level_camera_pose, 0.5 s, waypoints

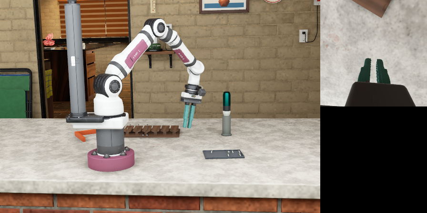R 106 409 1766, -17 98 -9, 93 19 33, 10. Camera 487, 0 18 98, 100 2 0
R526602692483598491593519533010

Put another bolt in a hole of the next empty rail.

R551605660495585447600509504010
